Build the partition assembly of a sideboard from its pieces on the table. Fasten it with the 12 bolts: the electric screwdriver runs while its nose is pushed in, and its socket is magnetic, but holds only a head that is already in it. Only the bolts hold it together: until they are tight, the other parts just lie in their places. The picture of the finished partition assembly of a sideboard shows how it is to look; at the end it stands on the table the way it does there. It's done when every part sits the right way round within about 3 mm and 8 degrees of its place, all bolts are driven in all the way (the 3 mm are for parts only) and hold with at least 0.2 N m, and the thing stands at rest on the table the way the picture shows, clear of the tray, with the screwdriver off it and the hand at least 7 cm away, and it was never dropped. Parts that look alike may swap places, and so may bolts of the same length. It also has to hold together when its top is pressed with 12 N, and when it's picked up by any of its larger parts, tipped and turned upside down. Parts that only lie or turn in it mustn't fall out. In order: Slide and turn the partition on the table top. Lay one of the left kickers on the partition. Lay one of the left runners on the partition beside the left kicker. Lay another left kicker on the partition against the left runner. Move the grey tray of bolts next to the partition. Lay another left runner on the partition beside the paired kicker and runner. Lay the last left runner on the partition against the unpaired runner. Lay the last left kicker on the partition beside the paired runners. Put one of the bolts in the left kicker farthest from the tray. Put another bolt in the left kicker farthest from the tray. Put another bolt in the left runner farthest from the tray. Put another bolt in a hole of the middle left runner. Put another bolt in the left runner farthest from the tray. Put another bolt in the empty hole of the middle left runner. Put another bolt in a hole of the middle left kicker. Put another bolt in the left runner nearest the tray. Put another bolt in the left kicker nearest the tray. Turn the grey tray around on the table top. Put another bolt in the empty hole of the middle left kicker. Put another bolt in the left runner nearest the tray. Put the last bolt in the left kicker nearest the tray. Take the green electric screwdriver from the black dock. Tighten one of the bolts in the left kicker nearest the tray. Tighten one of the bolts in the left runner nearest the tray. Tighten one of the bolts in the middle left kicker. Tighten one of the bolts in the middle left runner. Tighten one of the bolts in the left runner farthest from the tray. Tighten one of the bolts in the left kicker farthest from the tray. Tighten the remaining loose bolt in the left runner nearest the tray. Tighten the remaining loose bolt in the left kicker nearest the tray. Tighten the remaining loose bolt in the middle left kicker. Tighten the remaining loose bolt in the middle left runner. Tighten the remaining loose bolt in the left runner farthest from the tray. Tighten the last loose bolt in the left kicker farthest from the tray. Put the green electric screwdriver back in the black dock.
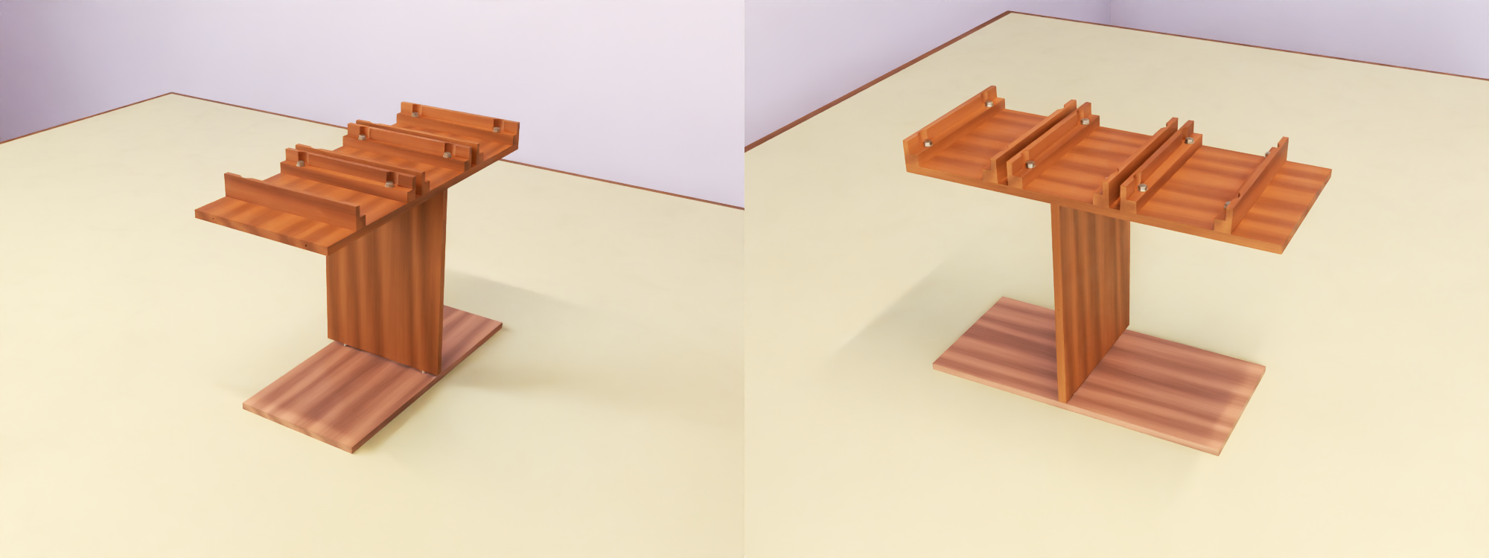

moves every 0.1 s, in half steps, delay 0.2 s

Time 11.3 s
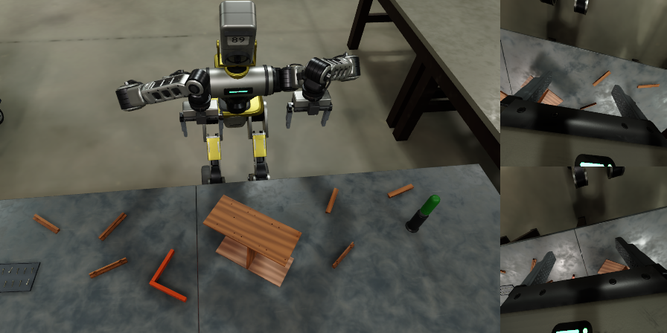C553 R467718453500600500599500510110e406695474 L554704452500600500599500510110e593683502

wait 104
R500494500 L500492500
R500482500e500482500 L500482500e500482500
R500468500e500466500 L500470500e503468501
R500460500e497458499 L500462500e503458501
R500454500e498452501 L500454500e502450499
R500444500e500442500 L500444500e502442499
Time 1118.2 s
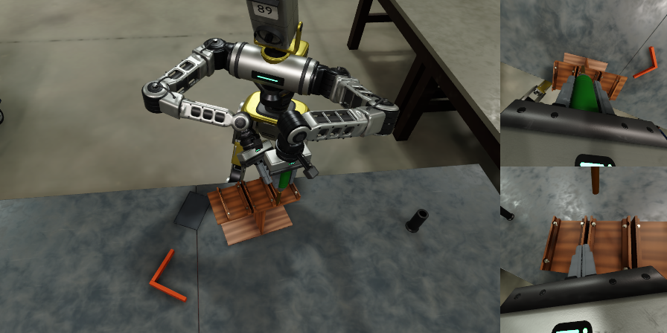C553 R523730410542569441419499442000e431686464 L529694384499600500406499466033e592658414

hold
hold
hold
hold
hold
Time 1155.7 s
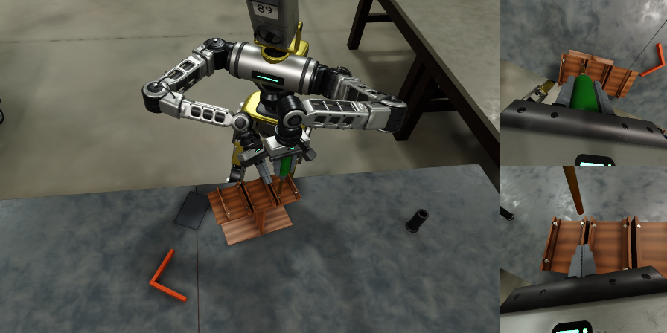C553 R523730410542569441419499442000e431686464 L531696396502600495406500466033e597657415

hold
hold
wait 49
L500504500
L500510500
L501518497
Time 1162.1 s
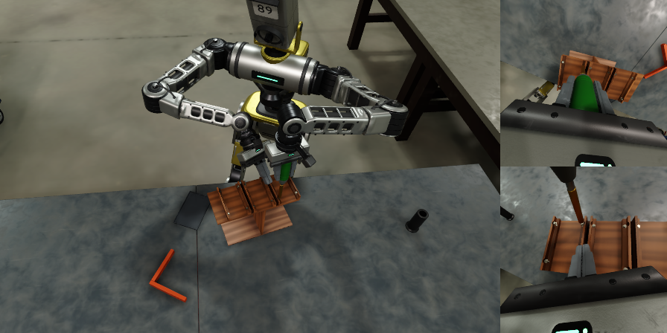C553 R523730410542569441419499442000e431686464 L531702396502600496406500466033e599660415

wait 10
L500500500
hold
L500502500
L498504501
L498504501
L498504501
L497504499
L500504500
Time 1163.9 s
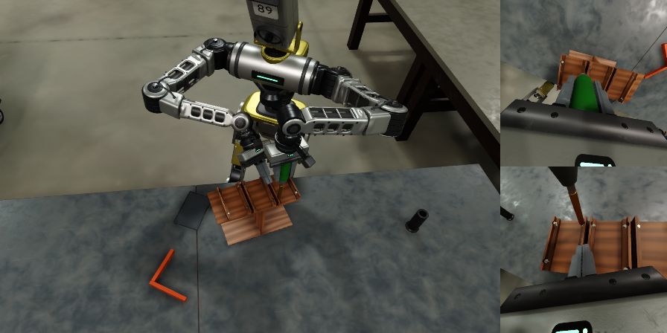C553 R523730410542569441419499442000e431686464 L531703397502600496406500466033e599660414

L500506500
hold
hold
L499504498
hold
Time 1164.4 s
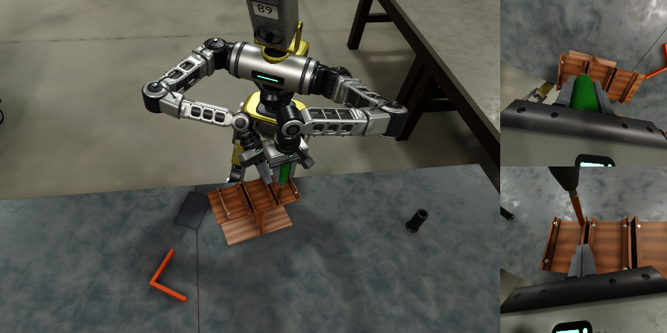C553 R523730410542569441419499442000e431686464 L531704397502600495406500466033e599661414

hold
L500504500
hold
hold
L499504498500500500500
L499506498
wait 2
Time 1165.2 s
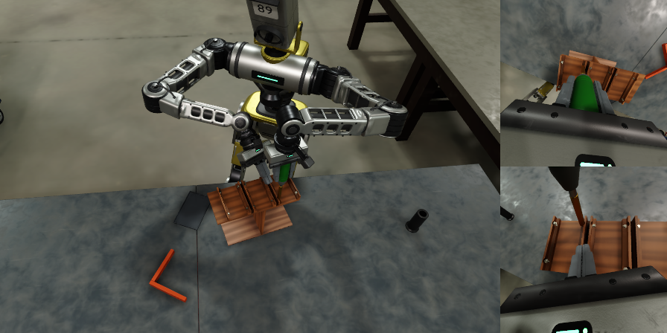C553 R523730410542569441419499442000e431686464 L531704397502600495406500466033e599661414

L500506500
hold
hold
L502508499
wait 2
L502508499
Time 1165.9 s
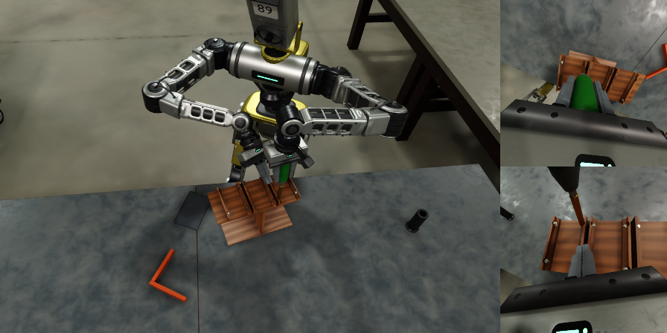C553 R523730410542569441419499442000e431686464 L531704397502600495406500466033e599661414

L499510498
L499510498
L499510498
hold
hold
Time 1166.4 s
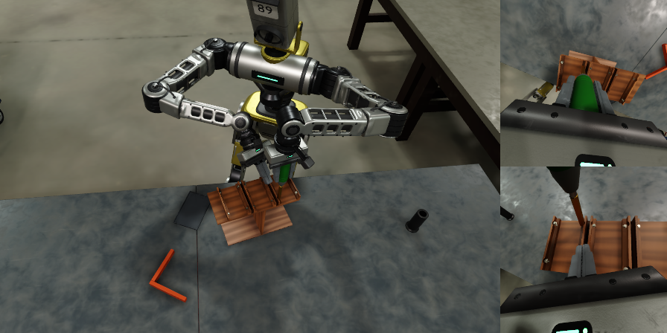C553 R523730410542569441419499442000e431686464 L531705397502600495406500466033e599661414

hold
hold
hold
hold
hold
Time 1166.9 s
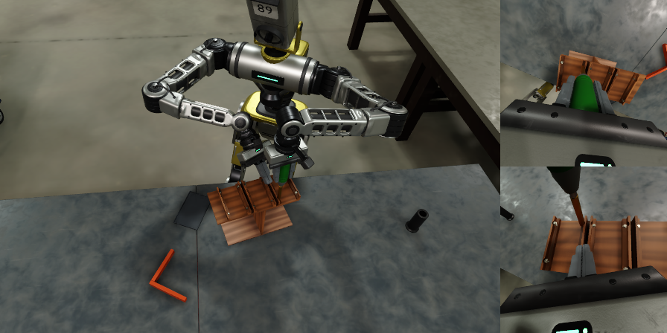C553 R523730410542569441419499442000e431686464 L531705397502600495406500466033e599661414

hold
hold
hold
hold
hold
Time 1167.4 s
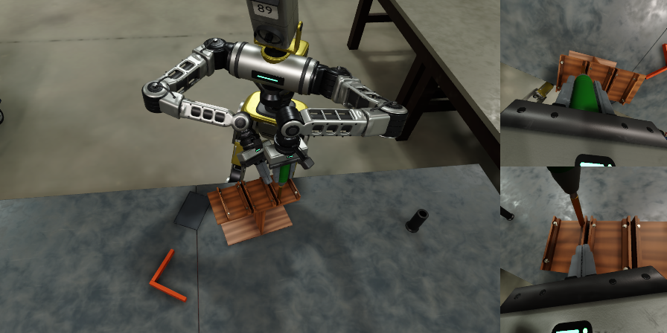C553 R523730410542569441419499442000e431686464 L531705397502600495406500466033e599661414

hold
hold
hold
hold
hold
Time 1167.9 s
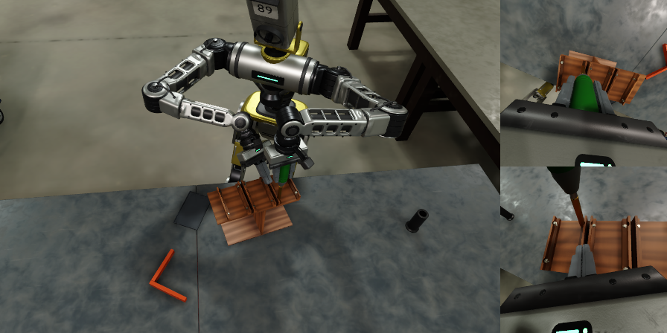C553 R523730410542569441419499442000e431686464 L531705397502600495406500466033e599661414

hold
hold
hold
L501508497
L499510498
